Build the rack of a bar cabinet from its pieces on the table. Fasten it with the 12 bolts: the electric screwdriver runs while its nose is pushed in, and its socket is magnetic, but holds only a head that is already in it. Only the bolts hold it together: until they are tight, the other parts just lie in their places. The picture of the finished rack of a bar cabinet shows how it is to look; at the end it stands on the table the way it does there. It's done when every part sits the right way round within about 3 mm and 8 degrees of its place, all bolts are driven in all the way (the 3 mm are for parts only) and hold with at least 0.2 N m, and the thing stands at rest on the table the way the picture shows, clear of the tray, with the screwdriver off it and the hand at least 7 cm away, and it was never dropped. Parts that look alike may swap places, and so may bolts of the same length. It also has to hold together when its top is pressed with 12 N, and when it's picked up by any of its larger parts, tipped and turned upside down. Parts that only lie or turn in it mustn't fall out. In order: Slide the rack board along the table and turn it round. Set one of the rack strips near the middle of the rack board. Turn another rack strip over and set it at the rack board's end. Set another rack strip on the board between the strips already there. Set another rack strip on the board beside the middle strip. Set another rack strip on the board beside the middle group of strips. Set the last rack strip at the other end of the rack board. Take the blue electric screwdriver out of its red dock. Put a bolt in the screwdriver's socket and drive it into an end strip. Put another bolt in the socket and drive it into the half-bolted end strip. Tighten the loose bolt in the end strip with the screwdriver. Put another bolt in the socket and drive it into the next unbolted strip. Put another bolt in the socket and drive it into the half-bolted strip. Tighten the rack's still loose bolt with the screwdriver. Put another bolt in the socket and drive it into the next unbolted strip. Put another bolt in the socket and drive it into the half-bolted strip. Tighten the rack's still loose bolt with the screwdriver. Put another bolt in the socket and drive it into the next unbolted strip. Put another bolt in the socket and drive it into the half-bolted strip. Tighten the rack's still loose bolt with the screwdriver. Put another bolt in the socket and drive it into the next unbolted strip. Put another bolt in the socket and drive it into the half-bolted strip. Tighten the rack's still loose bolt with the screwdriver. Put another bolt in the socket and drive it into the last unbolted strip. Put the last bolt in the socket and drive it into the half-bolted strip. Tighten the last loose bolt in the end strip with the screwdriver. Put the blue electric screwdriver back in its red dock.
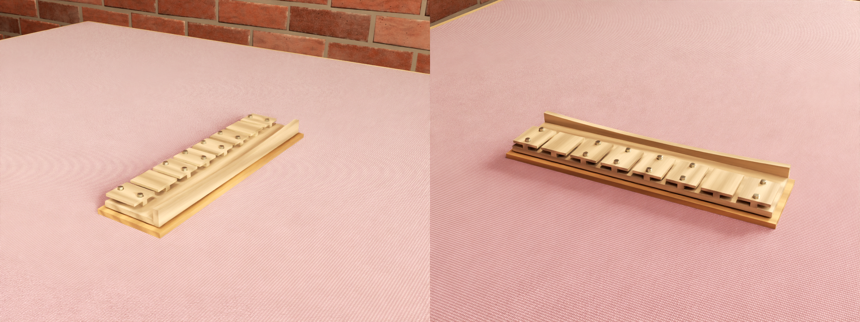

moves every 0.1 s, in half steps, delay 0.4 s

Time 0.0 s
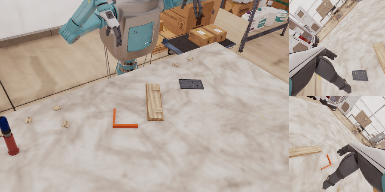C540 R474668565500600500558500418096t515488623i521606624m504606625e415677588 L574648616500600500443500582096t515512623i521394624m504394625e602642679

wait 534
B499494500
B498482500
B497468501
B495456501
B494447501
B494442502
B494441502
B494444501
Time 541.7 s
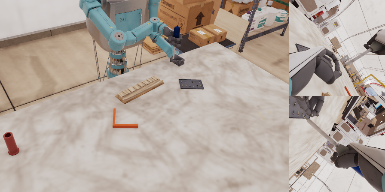C540 R562692602513505401599502513000t536565602i519534573m505533572e477692602 L563733618444476421418502557000t518458606i521449607m507456568e529732726

R430552491502488501500t498504497m500510484 L530504521500524500500m500499498
R438558493502490501500e426516477 L520502513500518500500t503485490
R448560494502494501500 L512502507500512500500t503486491
R463554496 L505500503
R477548496
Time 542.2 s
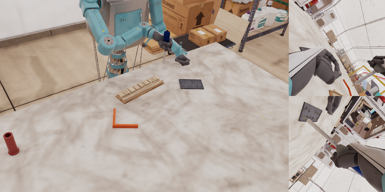C540 R548700599522505403597503522000t536565602i519534573m505533572e462695594 L572736625431476432430502571000t517458606i520449607m507456564e543730728

R486538497500500500500
R492528498
R496518500
R499510502
R499504502
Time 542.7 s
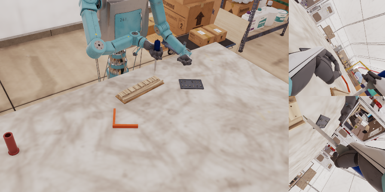C540 R537714597526506404596503526000t537565601i520534573m505533572e448700591 L574736626426476437435502576000t517458606i520449607m507455563e550729727

R500502500t497504499
hold
R500500500
hold
hold
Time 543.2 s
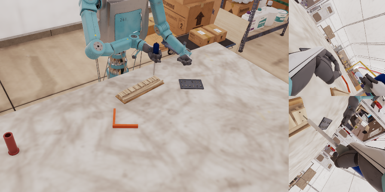C540 R537718597526505404596503526000t537565601i520534573m505533572e446702592 L574736626426476437435502576000t517458606i520449607m507455563e550729727

hold
Rt497505497m500510483
hold
hold
hold
hold
Ri502512482
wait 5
Rt498505497
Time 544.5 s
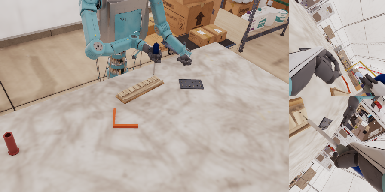C540 R537718597526505404596503526000t537565602i519534573m505533572e446702592 L574736626426476437435502576000t517458606i520449607m507455563e550729727

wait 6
Rm501510483
hold
hold
hold
Rt497505497
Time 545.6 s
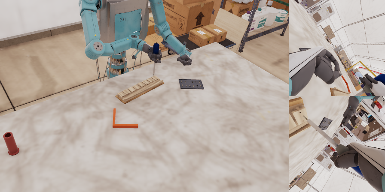C540 R537718597526505404596503526000t537565602i519534573m505533572e446702592 L574736626426476437435502576000t517458606i520449607m507455563e550729727

hold
Rm500510483
hold
hold
hold
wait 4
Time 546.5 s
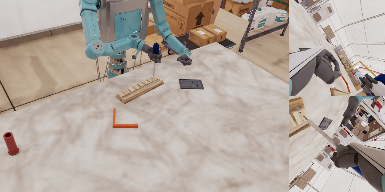C540 R537718597526505404596503526000t537565602i519534573m506533572e446702592 L574736626426476437435502576000t517458606i520449607m507455563e550729727

hold
Ri503512482
hold
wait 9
Rm500510483
hold
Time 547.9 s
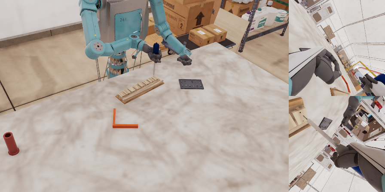C540 R537718597526505404596503526000t537565602i520534573m506533572e446702592 L574736626426476437435502576000t517458606i520449607m507455563e550729727

hold
hold
hold
hold
hold
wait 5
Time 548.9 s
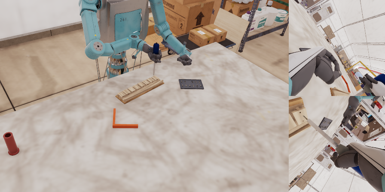C540 R537718597526505404596503526000t537565602i520534573m505533572e446702592 L574736626426476437435502576000t517458606i520449607m507455563e550729727

hold
hold
hold
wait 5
Ri502512481
hold
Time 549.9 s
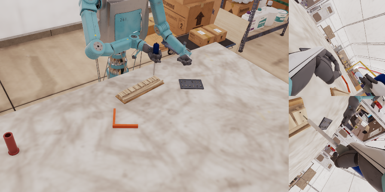C540 R537718597526505404596503526000t537565602i520534573m505533572e446702592 L574736626426476437435502576000t517458606i520449607m507455563e550729727

hold
hold
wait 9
Ri503512482
hold
hold
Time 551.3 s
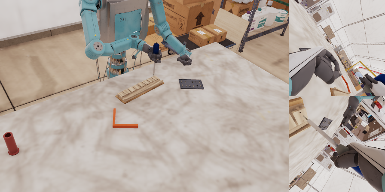C540 R537718597526505404596503526000t537565602i519534573m505533572e446702592 L574736626426476437435502576000t517458606i520449607m507455563e550729727

hold
hold
hold
Rt497506497
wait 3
Rt497505497
hold
hold
R500500500
R502504501e504496497
R502508501
R502508501
R502506501
R502504501
